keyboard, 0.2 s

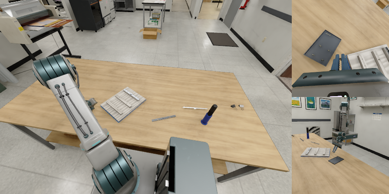R -418 715 588, -12 75 65, 78 -33 54, 6. Base. Head -80 47. Camera 786, 0 73 68, 100 0 0

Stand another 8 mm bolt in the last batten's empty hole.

> d17 r4 i5 e12 j8 x6
